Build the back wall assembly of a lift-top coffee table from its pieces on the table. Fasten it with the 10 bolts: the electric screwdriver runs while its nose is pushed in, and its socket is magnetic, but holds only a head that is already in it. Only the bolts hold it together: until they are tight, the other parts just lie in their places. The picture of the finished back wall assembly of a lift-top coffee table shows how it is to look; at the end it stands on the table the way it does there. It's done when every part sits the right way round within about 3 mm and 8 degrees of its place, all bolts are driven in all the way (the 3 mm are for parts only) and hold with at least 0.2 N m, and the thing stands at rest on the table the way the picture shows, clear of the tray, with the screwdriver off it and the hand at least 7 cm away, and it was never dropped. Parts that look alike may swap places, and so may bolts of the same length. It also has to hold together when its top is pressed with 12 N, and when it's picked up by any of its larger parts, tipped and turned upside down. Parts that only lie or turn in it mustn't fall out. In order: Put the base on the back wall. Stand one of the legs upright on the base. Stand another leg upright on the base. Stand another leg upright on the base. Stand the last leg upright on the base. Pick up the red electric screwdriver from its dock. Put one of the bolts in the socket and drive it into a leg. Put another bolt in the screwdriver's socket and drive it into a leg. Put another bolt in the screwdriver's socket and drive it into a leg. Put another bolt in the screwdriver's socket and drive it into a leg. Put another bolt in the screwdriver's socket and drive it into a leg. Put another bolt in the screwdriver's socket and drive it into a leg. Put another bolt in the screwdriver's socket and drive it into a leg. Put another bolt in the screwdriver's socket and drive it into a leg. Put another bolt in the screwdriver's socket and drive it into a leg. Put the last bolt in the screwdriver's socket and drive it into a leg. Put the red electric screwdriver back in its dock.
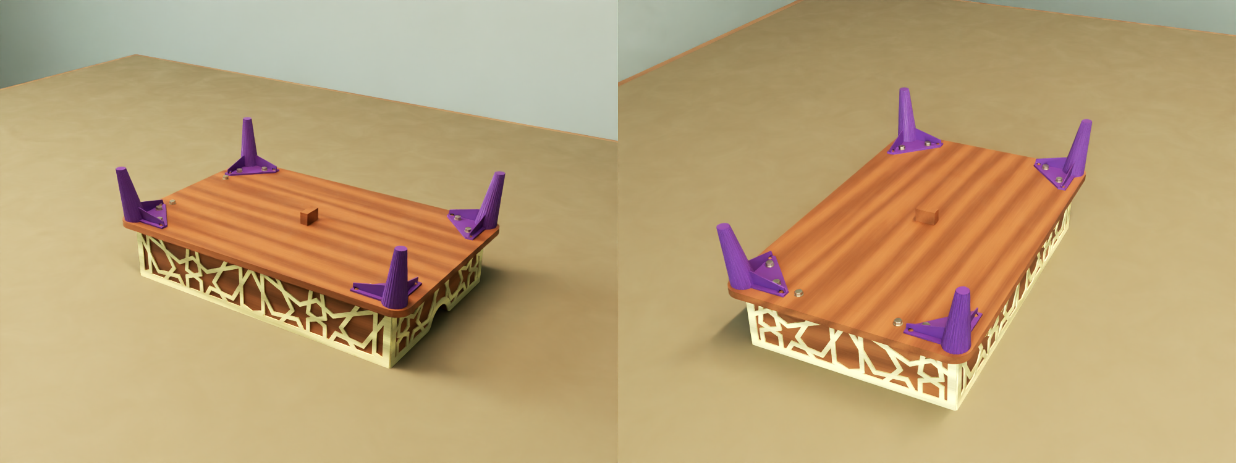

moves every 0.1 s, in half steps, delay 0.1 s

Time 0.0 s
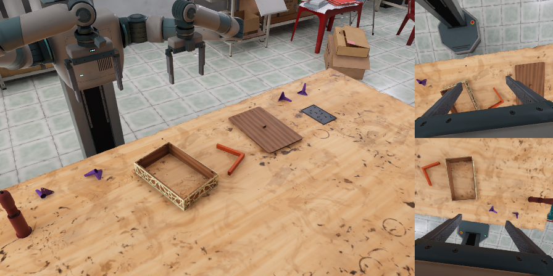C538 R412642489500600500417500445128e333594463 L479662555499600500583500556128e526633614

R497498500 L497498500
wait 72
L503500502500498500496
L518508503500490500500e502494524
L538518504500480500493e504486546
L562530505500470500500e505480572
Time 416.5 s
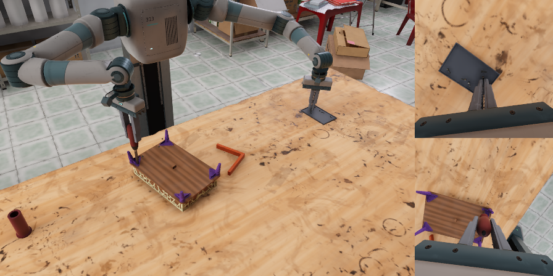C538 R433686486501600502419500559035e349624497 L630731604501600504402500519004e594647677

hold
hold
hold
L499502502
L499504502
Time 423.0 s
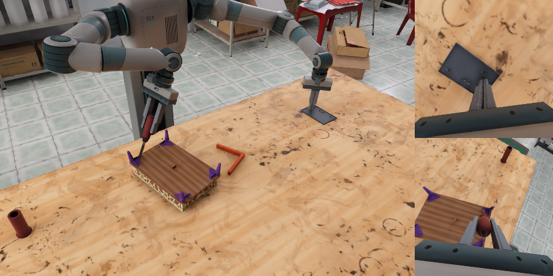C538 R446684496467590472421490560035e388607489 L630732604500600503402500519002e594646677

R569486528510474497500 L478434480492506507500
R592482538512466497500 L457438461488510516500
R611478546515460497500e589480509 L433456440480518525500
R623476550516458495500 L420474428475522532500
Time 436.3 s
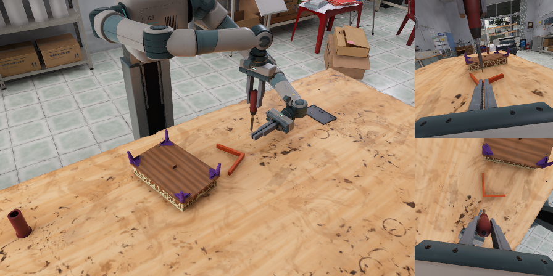C538 R545676527501600501425500566035e460607514 L548718528419519445444500583005e572689644

R497496500
hold
hold
hold
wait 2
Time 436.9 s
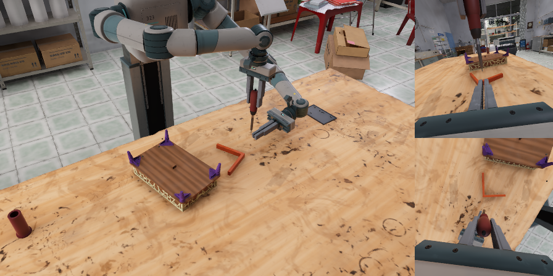C538 R545675527501600501425500566035e460607514 L549718529419519445444500583005e572688644

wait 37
R496490499 L500494503
R489470494 L515484514503500500500
R481450482 L529472525508498499500
R459448455501498498500 L543472536522498502500
R440456428 L548478542535496504500
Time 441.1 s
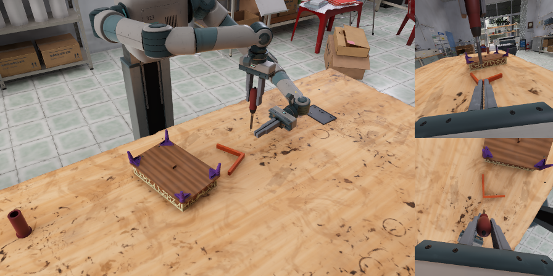C538 R544672526501600501425500566035e459605513 L552716531419520445444498583005e573687645

R421472403500496500500 L550490546545494504500
R412484391 L549494548551494506500
R409492389500496500500 L548496550552492505500
R409496389 L549496551552490505500
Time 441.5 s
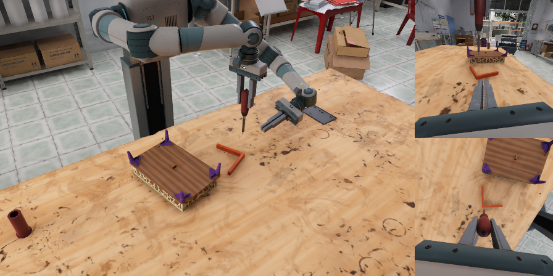C538 R533668512501600502424500565035e449603506 L560714538420530448442478578005e579680650

R407498388500496500500 L548496550552490505500
R406498386e421502462 L548496550552488505500
R406498386 L549496551552488502500
R406498386500496500500 L551498552552486502500
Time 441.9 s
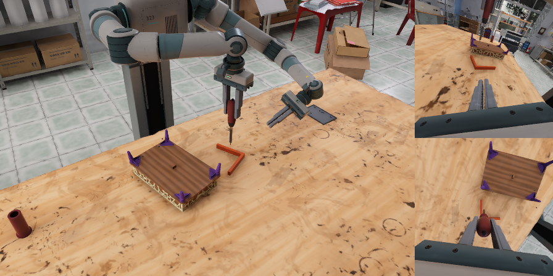C538 R520668495501600502422500563035e435604499 L567714545421541454439457566005e584673653

R409498386 L551498552552486502500
R409498386500496500500 L549498551552484502500
R409496386 L551498552551484499500
R409496386499496502500 L552496550551482499500
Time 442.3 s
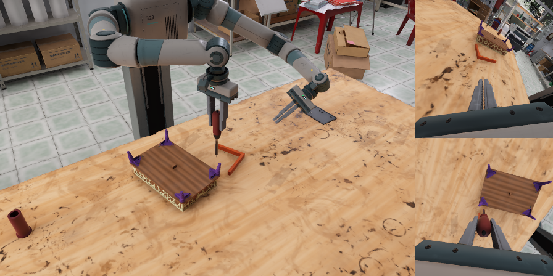C538 R507668477502600502421500562035e423604494 L575714553424551460435440547005e588666655

R405496388 L552496550550480498500
R405498391499496502500 L552496550550480498500
R408504393 L550496549550480498500
R416514402498496499500 L549496551548478497504
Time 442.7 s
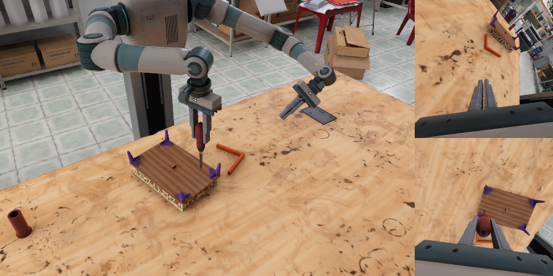C538 R493668460501600502420499560035e414606491 L583714560428561468431431523005e591660657

R432532422 L549494551549478495500
R450548444 L551496552548476494500
R469560465 L551494552548476494500
R483560482 L551494552546474493500
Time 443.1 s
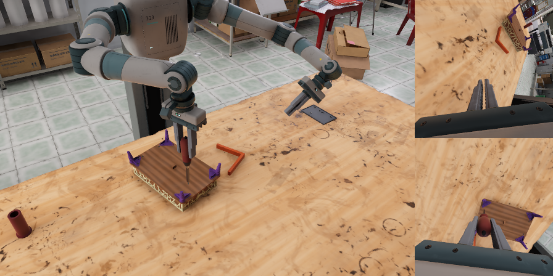C538 R483673448501600502419500559035e408609490 L591714568432570476429430497007e593654657

R491544493 L549494551546474493500
L552494550546474490500
L552496550546474490500
L554494552544472489500
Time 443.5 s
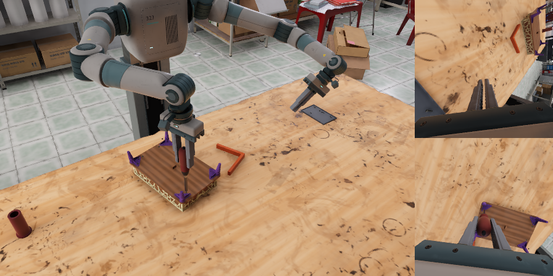C538 R482680447501600502419500559035e407613490 L599713575438577485429436471007e594649657

L554494552544472489500
L554494552543470487500
L554494552544470486500
L551494552542470485500
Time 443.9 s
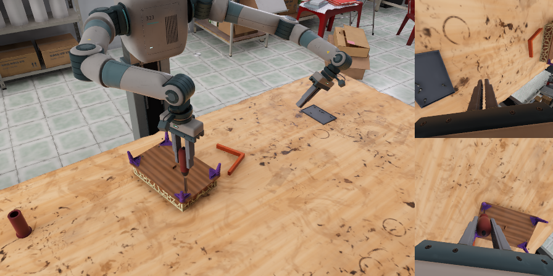C538 R482681447501600502419500559035e407613490 L608713583444582494432450447007e595645656

L551492552542470485500
L551494552541470483500
L551500552539470482500
L549510551540468481500
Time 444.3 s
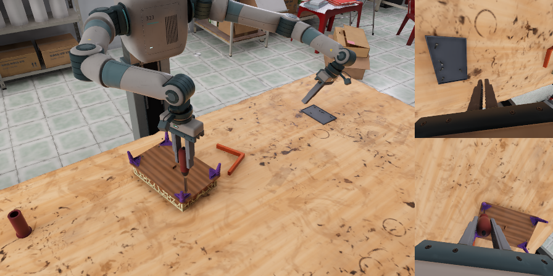C538 R482681447501600502419500559035e407613490 L616712591450587504439468428007e596642654

L543524543538468481500
L533534536536470480500
L520538523531474483500
L511534516524480486500
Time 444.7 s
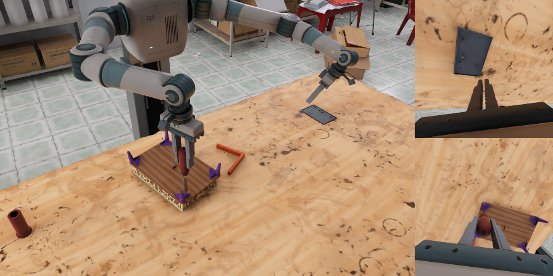C538 R482680447501600502419500559035e407613490 L623716597457589514450489414007e596641652

L504522508516488489500
hold
hold
L497498500501498498500
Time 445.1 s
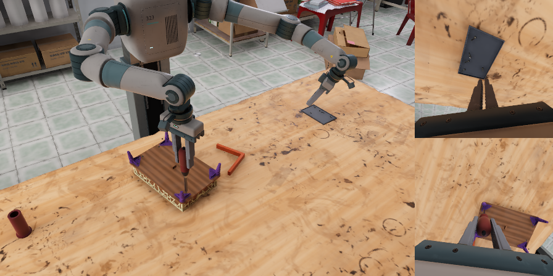C538 R482681447501600502419500559035e407613490 L624720598460590519456499410007e596642649

hold
hold
L497498500500500500500
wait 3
L496496502
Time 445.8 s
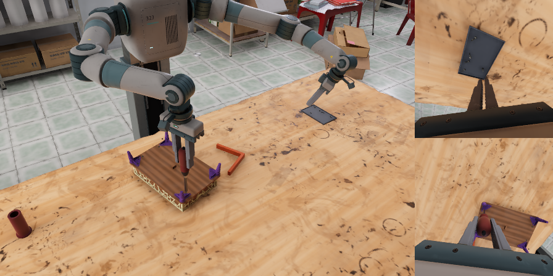C538 R482681447501600502419500559035e407613490 L624720598461590519456500410007e595642649

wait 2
R496498502
R496502502
R496506502
R496508502
R496508502
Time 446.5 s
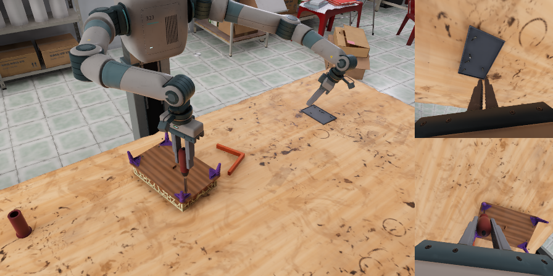C538 R482681447501600502419500559035e407613489 L624720598461590519456500410007e595642649

R496506502
R497506500
R497504500
R497496500
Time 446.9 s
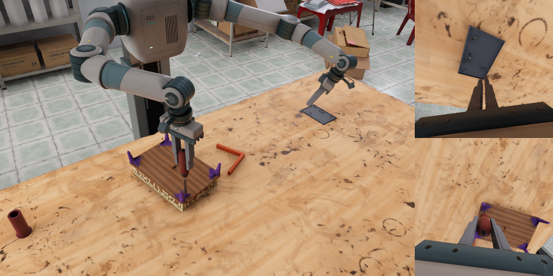C538 R482682447501600502419500559035e407614489 L624720598461590519456500410007e595642649

hold
hold
hold
hold
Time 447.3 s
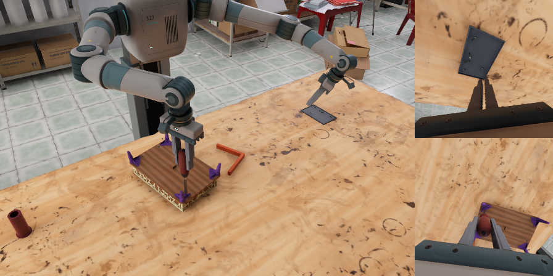C538 R482682447501600502419500559035e407614489 L624720598460590519456500410007e595642649

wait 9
R499496502
hold
hold
R498500503
R498502503
R498506503
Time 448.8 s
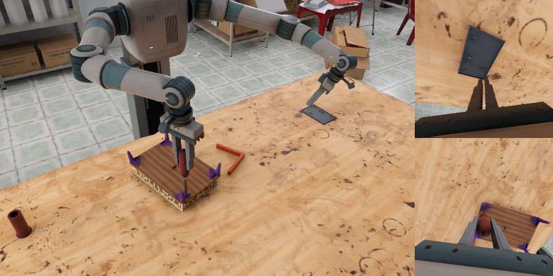C538 R482682447501600502419500559035e407614489 L624720598461590519456500410007e595642649

R496506502
R496506502
R496504502
R499504502
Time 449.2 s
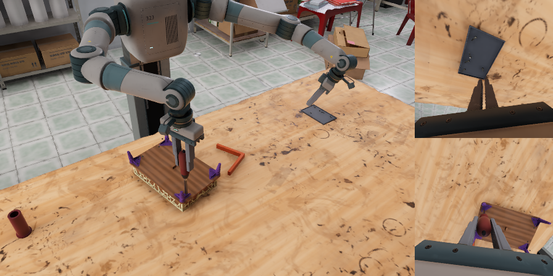C538 R482684447501600502419500559035e407615489 L624720598461590519456500410007e595642649

R499504502
R496496502
R496496502
hold
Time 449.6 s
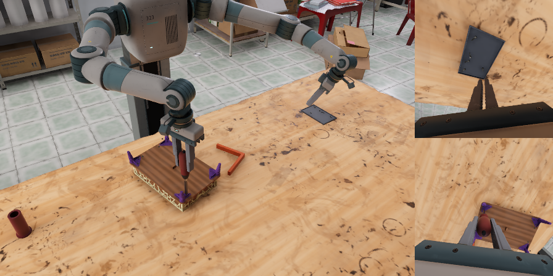C538 R482684447501600501419500559035e407615489 L624720598461590519456500410007e595642649

hold
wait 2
R499496502
hold
hold
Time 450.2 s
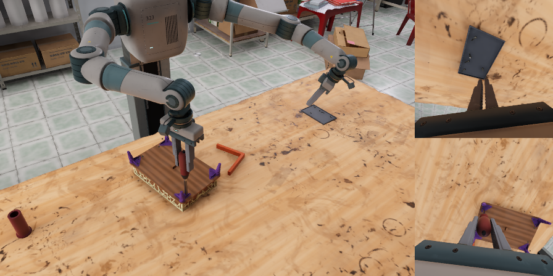C538 R482684447501600502419500559035e407615489 L624720598461590519456500410007e595642649

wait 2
R496498502
R496500502
R496502502
hold
R498504503
hold
R496506502
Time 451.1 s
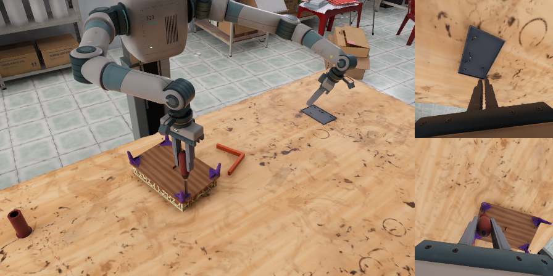C538 R482684447501600501419500559035e407615489 L624720598461590519456500410007e595642649

hold
R496506502
R496506502
R496508502
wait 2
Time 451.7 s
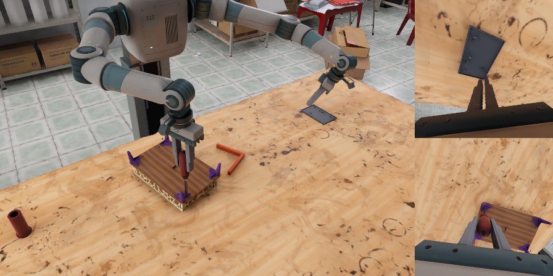C538 R482685447501600501419500559035e407615489 L624720598461590519456500410007e595642649

hold
hold
hold
hold
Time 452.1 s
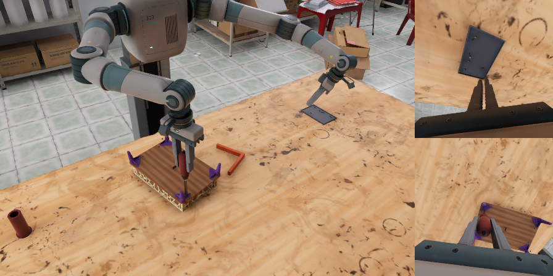C538 R482685447501600501419500559035e407615489 L624720598461590519456500410007e595642649

hold
hold
hold
hold
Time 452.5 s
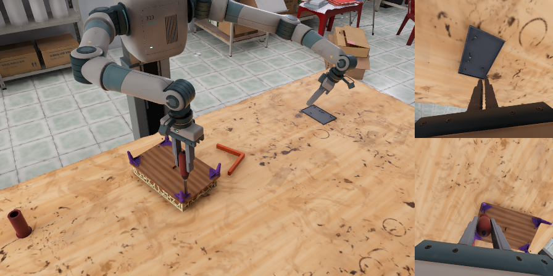C538 R482685447501600501419500559035e407615489 L624720598461590519456500410007e595642649

hold
hold
hold
hold
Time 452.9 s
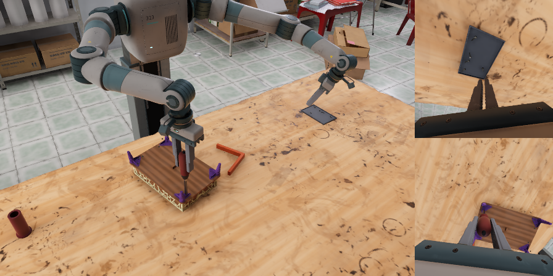C538 R482685447501600501419500559035e407615489 L624720598461590519456500410007e595642649

hold
hold
hold
R498508503
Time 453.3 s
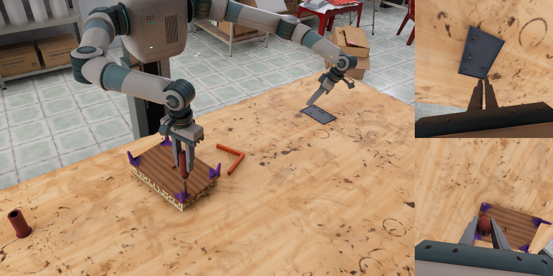C538 R482685447501600501419500559035e407615489 L624720598461590519456500410007e595642649

hold
hold
hold
hold
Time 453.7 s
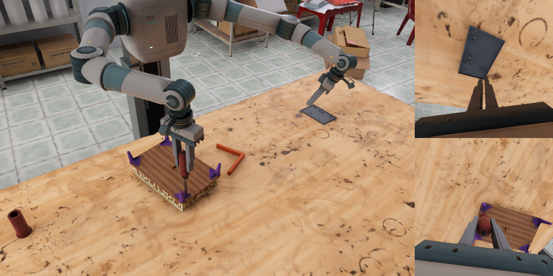C538 R482685447501600501419500559035e407615489 L624720598461590519456500410007e595642649

hold
hold
hold
hold
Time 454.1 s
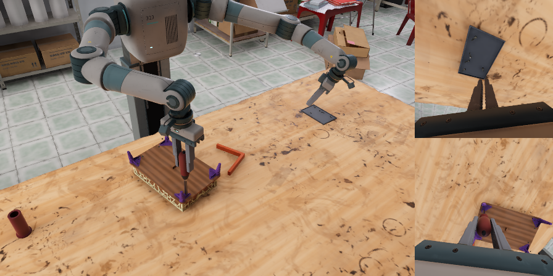C538 R482685447501600501419500559035e407615489 L624720598461590519456500410007e595642649

hold
hold
L497500500
L498512499
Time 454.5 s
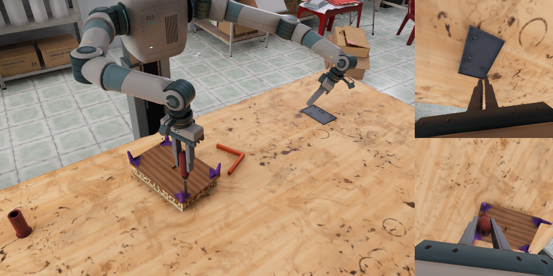C538 R482685447501600501419500559035e407615489 L624720598461590519456500410007e595642649

L498524499500502500500
L500534497500504500500
L500538497
L501538498500504500500
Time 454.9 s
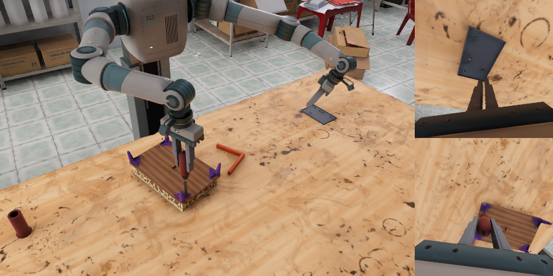C538 R482685447501600501419500559035e407615489 L624723598460590519455500410007e595644647

L500534500
L502524501
hold
hold
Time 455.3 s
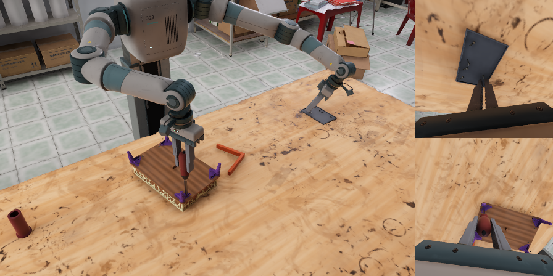C538 R482685447501600501419500559035e407615489 L624729598460590520454500411007e594646644

L497498500
hold
hold
hold
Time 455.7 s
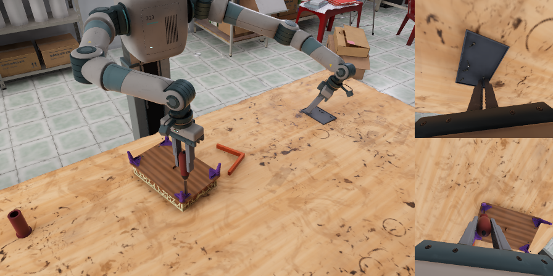C538 R482685447501600501419500559035e407615489 L625729598461590520454500411007e594647644

L497500500
hold
L496504499
L496504499
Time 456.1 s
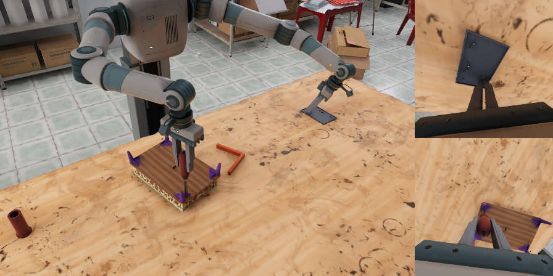C538 R482685447501600501419500559035e407615489 L625730598461590520454500411007e594647644

L496504499
L497504500
L497504500
L497498500
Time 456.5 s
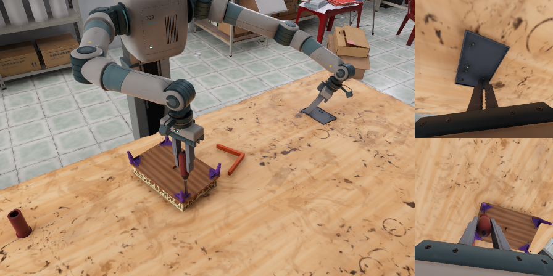C538 R482685447501600501419500559035e407615489 L624730598461590520454500411007e593647643

hold
R499508502
hold
hold
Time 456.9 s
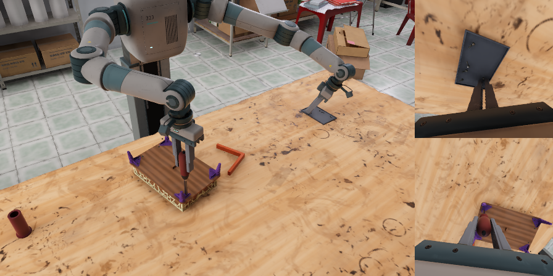C538 R482685447501600501419500559035e407615489 L624730598461590520454500411007e593647643

hold
hold
hold
hold
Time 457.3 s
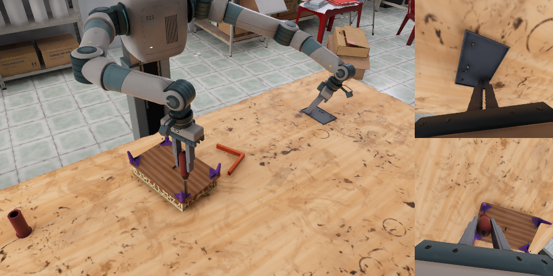C538 R482685447501600501419500559035e407616489 L624730598461590520454500411007e593647643

hold
hold
L497496500
L497494500498502499503
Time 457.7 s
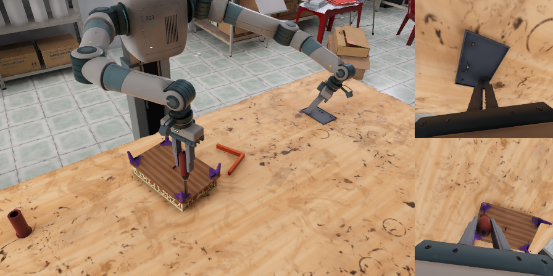C538 R482685447501600501419500559035e407616489 L624730598461590520454500411007e593647643

L497494500498502499503
L497496500498500499497
L497496500
L497498500500500497500
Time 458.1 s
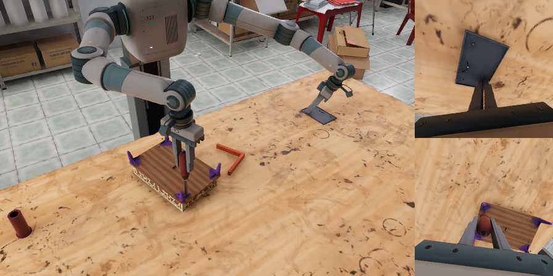C538 R482685447501600501419500559035e407616489 L625730598461590520453499412004e594647644

L501498498496500492500
L507500498492500484500
L512500494489500479500
L513498493487500475500
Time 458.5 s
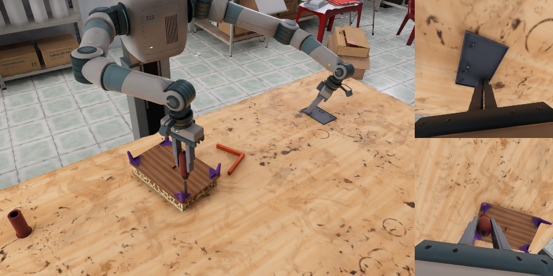C538 R482685447501600501419500559035e408616489 L625730597464591519453500411004e594647647

L512498491485500473500
L512500491485500473500
L508500496484500472500
L501500498485500471500
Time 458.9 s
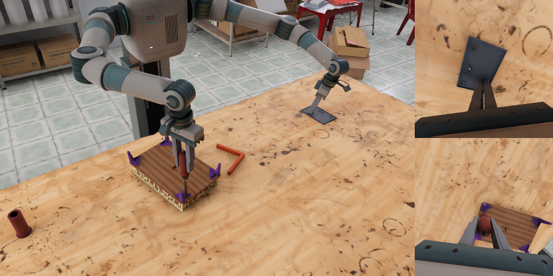C538 R482685447501600501419500559035e407616489 L627731596477596512453500412004e596645656

L497500500485500471500
L492500501484500472500
L492500501488500480500
hold
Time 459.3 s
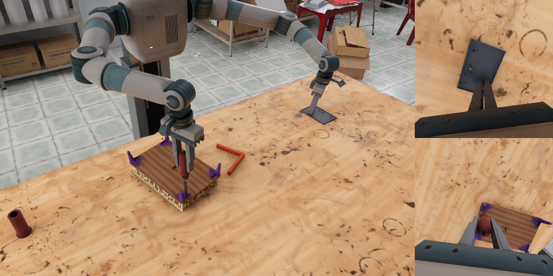C538 R482685447501600501419500559035e407616489 L628731596492600505453500412004e596643667

hold
hold
hold
R496508502
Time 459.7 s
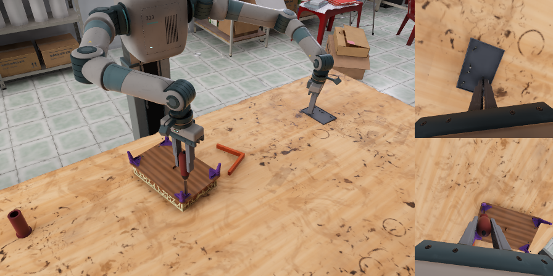C538 R482685447501600501419500559035e408616489 L627731596497600501453500412004e596642671

R496508502
L497500500
L499502502
L500504500
